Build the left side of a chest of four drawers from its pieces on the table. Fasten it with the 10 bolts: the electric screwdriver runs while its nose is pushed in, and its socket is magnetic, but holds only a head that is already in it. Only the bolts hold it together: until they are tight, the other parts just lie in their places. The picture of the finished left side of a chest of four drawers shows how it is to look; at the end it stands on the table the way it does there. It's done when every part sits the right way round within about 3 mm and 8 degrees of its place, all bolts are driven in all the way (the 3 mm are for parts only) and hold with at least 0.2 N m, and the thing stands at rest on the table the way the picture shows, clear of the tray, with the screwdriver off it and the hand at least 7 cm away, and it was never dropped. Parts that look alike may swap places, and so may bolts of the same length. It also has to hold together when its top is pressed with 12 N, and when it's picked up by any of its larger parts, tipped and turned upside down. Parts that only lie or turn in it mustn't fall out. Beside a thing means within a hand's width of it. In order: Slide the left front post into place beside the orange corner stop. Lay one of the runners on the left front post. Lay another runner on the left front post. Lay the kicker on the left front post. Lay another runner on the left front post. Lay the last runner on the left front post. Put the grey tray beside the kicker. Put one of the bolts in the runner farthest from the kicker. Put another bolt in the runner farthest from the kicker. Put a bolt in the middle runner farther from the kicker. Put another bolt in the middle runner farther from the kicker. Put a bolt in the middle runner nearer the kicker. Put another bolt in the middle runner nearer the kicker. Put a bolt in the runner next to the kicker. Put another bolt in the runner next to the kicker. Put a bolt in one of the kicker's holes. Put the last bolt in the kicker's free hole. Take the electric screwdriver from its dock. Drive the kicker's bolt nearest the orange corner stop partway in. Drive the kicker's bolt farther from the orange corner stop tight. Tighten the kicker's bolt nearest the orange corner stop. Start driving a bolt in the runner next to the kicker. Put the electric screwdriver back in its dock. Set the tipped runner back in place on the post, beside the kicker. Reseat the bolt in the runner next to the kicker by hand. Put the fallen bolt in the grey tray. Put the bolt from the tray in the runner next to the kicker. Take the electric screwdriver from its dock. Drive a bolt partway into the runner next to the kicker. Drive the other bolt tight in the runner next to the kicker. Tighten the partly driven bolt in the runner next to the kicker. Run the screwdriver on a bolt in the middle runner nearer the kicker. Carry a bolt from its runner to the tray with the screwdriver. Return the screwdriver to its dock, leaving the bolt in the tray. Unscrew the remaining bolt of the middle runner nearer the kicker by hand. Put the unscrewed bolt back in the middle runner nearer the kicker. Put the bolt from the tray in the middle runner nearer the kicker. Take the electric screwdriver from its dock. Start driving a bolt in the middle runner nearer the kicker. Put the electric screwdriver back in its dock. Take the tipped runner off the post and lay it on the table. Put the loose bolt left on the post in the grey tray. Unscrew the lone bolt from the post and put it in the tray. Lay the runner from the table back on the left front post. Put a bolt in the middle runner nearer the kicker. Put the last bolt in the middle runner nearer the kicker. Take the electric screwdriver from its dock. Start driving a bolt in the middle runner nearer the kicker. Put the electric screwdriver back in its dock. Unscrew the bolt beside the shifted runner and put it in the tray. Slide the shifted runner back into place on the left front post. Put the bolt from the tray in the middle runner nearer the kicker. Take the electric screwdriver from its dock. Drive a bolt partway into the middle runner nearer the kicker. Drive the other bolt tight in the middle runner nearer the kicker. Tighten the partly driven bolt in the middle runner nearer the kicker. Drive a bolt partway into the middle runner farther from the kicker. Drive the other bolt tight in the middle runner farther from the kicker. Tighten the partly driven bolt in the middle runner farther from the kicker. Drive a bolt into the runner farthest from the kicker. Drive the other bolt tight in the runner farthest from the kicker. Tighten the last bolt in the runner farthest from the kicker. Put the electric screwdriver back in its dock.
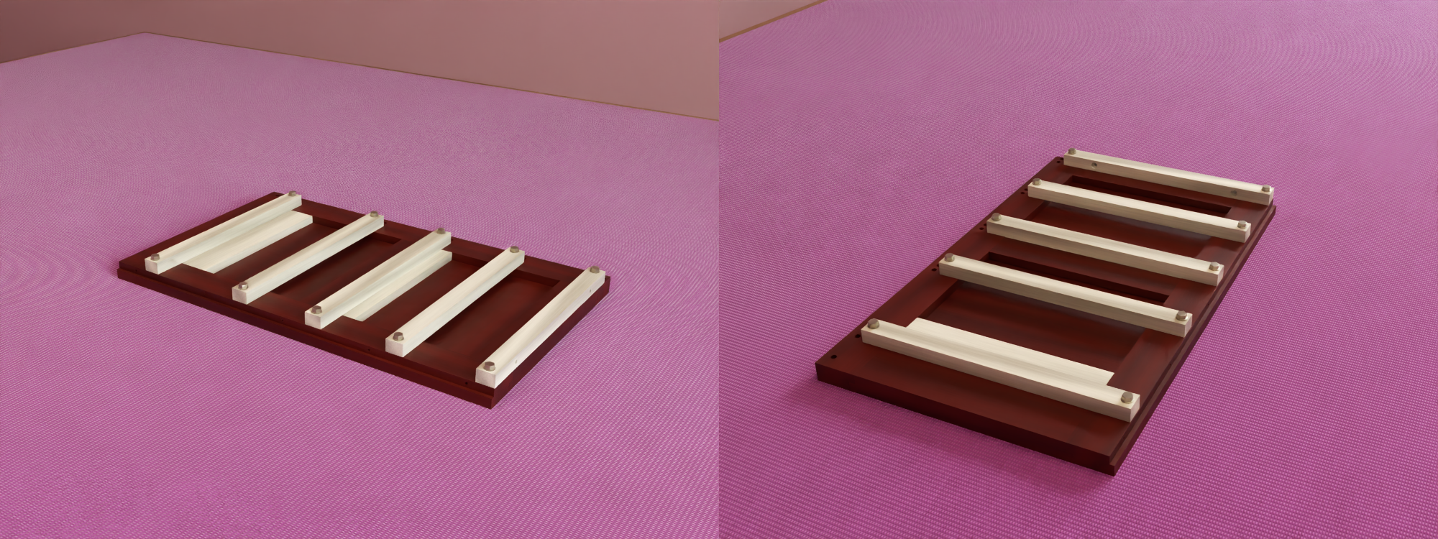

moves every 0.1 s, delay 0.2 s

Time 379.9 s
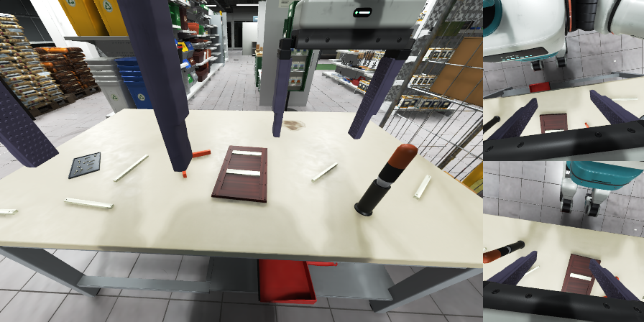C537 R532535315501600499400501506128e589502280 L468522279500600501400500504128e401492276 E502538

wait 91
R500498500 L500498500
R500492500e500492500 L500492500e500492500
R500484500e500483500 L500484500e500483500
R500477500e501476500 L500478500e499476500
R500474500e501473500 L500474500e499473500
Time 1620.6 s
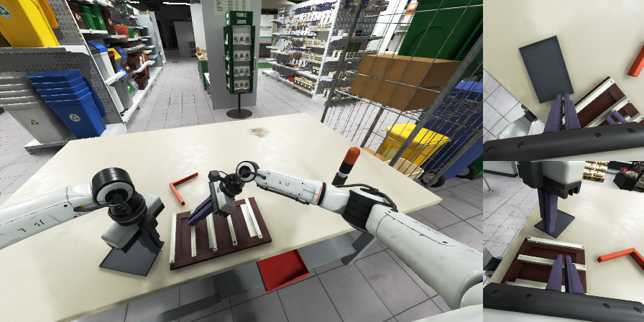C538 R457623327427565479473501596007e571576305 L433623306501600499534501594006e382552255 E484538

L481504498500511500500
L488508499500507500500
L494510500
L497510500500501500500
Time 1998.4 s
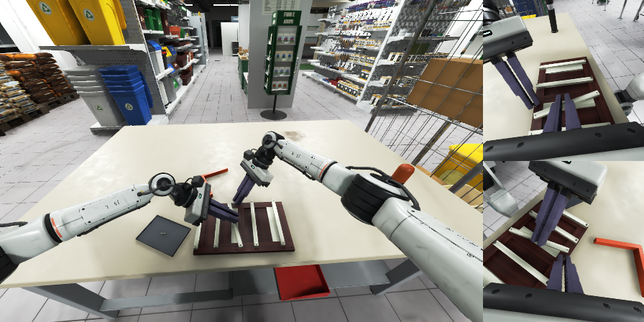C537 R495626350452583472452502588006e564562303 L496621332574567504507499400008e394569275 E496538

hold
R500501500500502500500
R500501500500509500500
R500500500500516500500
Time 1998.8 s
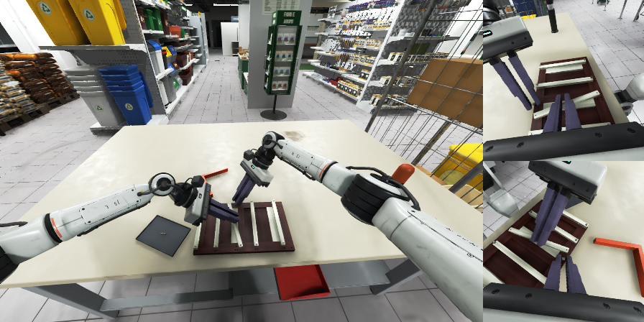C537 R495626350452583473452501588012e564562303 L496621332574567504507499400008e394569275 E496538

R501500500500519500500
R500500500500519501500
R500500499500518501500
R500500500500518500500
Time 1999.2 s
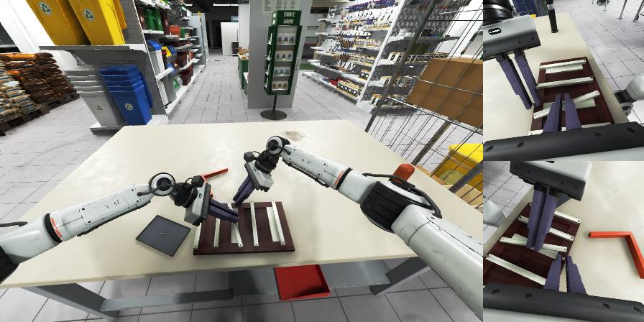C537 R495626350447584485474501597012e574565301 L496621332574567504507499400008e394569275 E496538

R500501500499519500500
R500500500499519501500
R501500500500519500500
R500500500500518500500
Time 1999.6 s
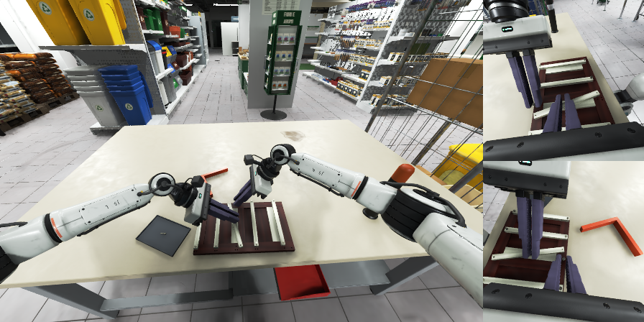C537 R495626349445583500502501600012e584567297 L496621332574567504507499400008e394569275 E496538

R499500500500518500500
R500500501500519500500
R500501500500519500500
R500501500499519501500
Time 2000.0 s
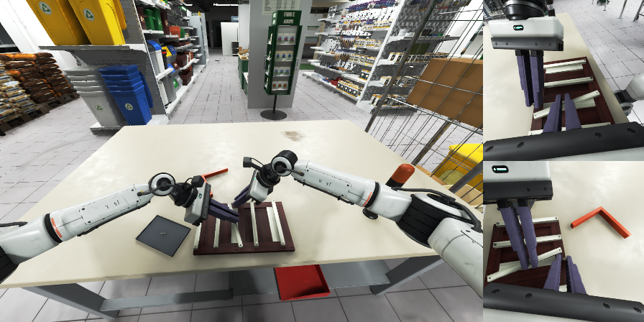C537 R495626349447583516530501595012e590568295 L496621332574567504507499400008e394569275 E496538

R500500500499519501500
R500500500500516500500
R499500500500509500500
R500501500
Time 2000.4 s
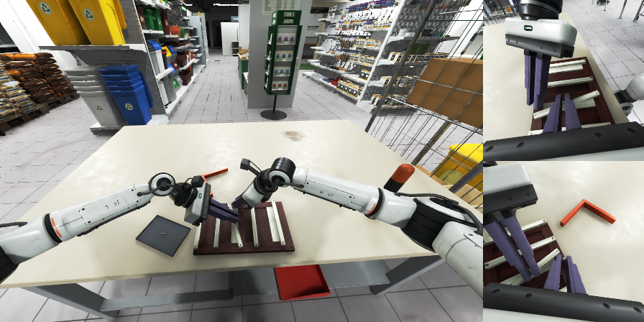C537 R495626349453583530555501583012e592569293 L496621332574567504507499400008e394569275 E496538

hold
R500501501500500499488
hold
hold
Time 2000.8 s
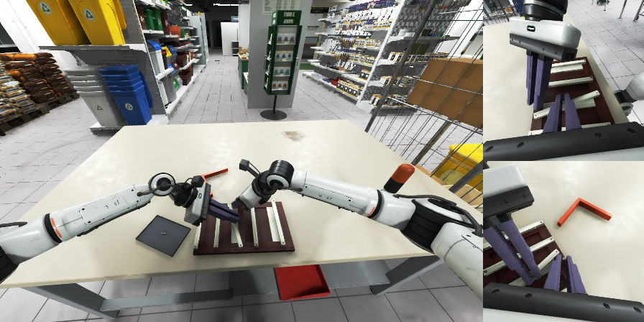C537 R495626349455583532559501580012e591570293 L496621332574567504507499400008e394569275 E496538

R500500500
hold
hold
hold
hold
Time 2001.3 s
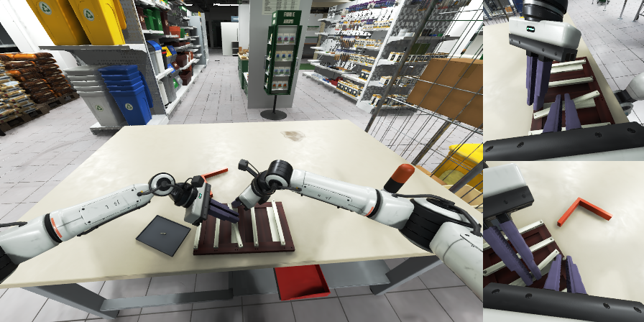C537 R495626349455584532560501580012e591569294 L496621332574567504507499400008e394569275 E496538

R500500500500499501500
R500500500500494501500
R500500500500487500500
R500500500500483500500
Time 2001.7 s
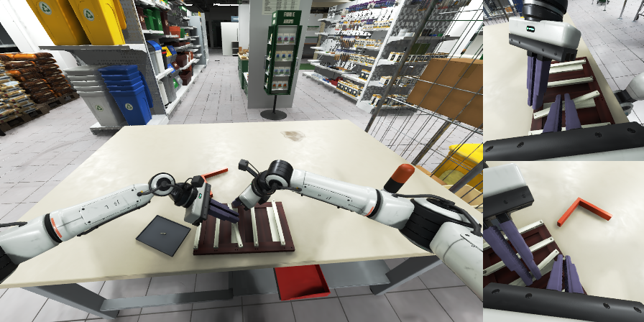C537 R495626349455583532559501581006e591569293 L496621332574567504507499400008e394569275 E496538

R500500500500482500500
R500500500500481500500
R500499500501481499500
R500499500501482500500
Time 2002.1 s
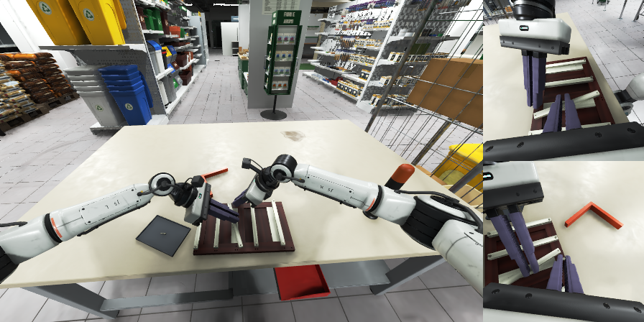C537 R495626349448583520539502592006e591568294 L496621332574567504507499400008e394569275 E496538

R501499501501482500500
R501499501501481500500
R500499501501481500500
R500499501501482500500
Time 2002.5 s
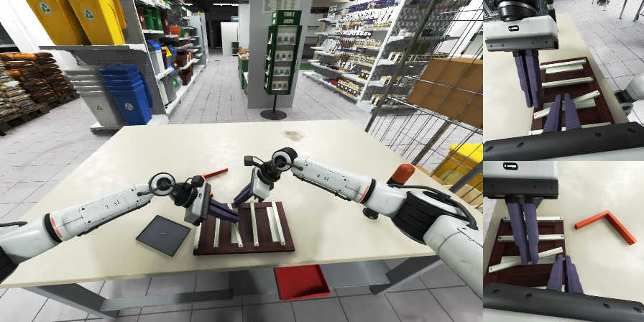C537 R495626349445583505511502599006e588567296 L496621332574567504507499400008e394569275 E496538

R500499501501482500500
R500499500501482500500
R500499500500482500500
R500499500500481500500
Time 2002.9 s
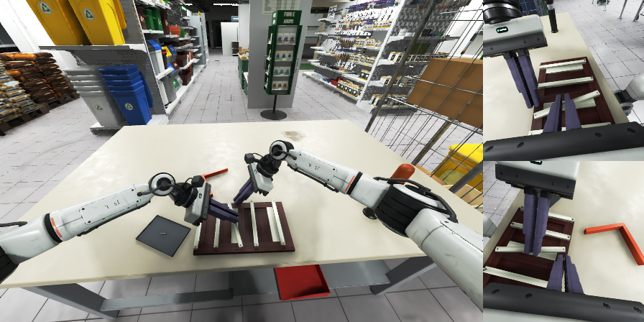C537 R495626349446583489483502598006e580566299 L496621332574567504507499400008e394569275 E496538

R500500501501482500500
R500499501501487500500
hold
R500498501
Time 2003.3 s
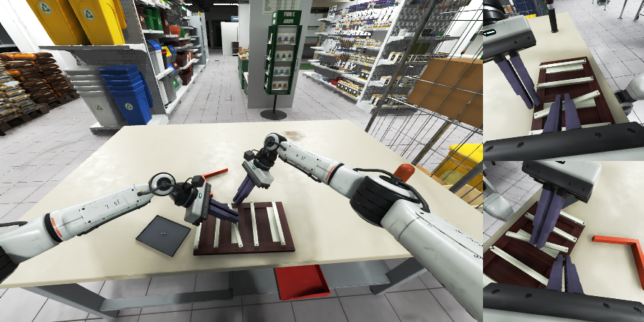C537 R496626350451583474456502590006e567562303 L496621332574567504507499400008e394569275 E496538

hold
hold
hold
hold
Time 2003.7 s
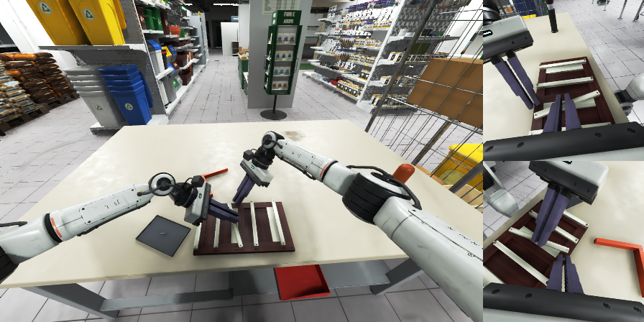C537 R495626350453584472452502588006e565561303 L496621332574567504507499400008e394569275 E496538

hold
hold
hold
hold
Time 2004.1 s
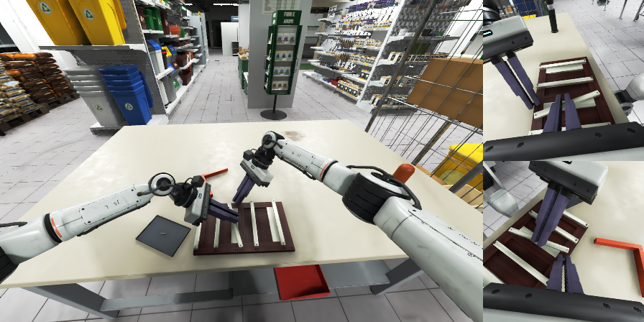C537 R495626350453584473452502588006e565561303 L496621332574567504507499400008e394569275 E496538

hold
hold
hold
hold
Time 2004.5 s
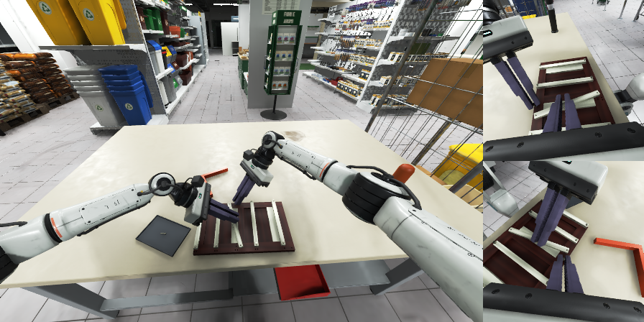C537 R495626350453584473452502588006e564561303 L496621332574567504507499400008e394569275 E496538

hold
hold
hold
hold
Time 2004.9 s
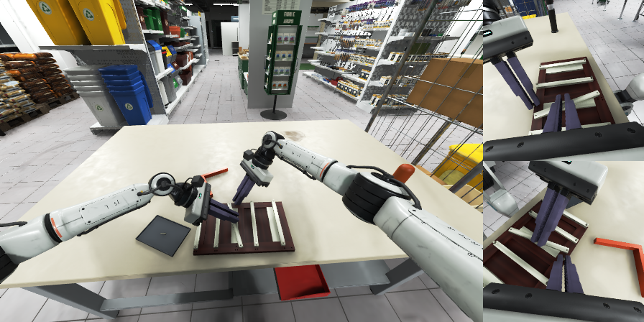C537 R495626350453584473452502588006e565561303 L496621332574567504507499400008e394569275 E496538

hold
hold
hold
hold
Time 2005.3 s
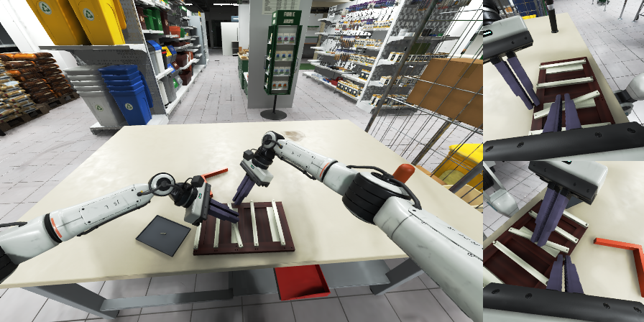C537 R495626350453584473452502588006e565561303 L496621332574567504507499400008e394569275 E496538

hold
hold
hold
hold
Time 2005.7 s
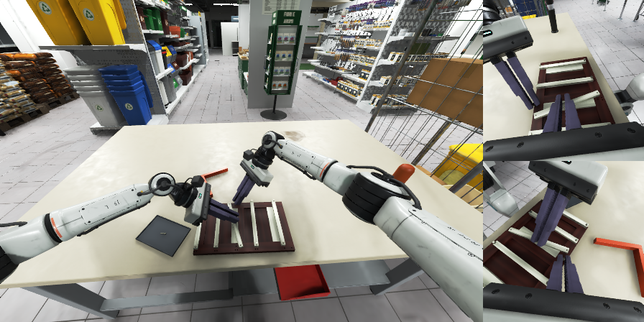C537 R495626350453584473452501588006e565561303 L496621332574567504507499400008e394569275 E496538

hold
hold
hold
hold
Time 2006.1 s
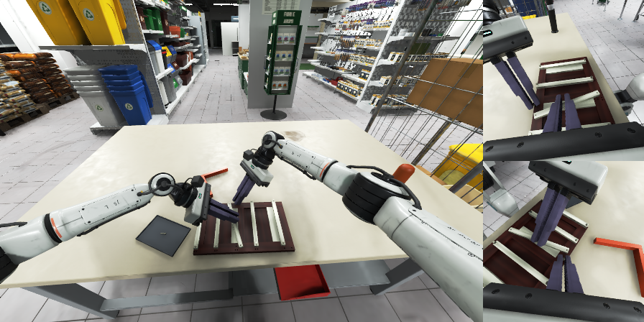C537 R495626350453584473452501588006e565561303 L496621332574567504507499400008e394569275 E496538

R500500500
R501501500500500501515
R501501500500500501506
hold
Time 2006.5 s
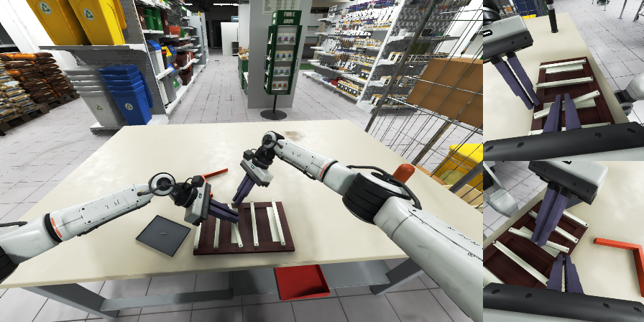C537 R495626350453584473452501588006e565561303 L496621332574567504507499400008e394569275 E496538

hold
hold
hold
R500501500500501500500
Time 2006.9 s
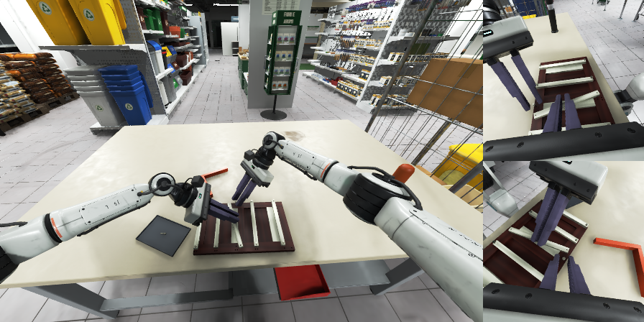C537 R496626350452583473452501588019e565562303 L496621332574567504507499400008e394569275 E496538

R500501500500507500500
R500500500499514500500
R500500500499518500500
R499500500500519500500
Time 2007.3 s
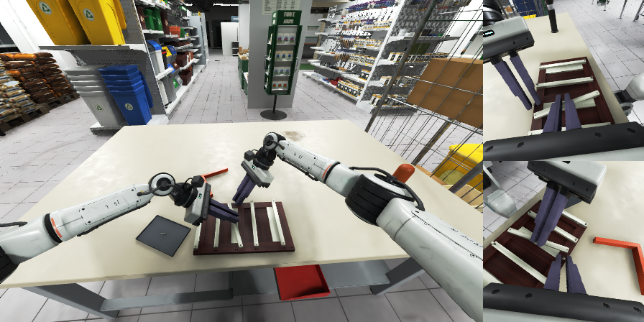C537 R495626350451583475456501590012e568562303 L496621332574567504507499400008e394569275 E496538

R500500499500519500500
R500500500500518500500
R500500500500518500500
R500500500500519501500
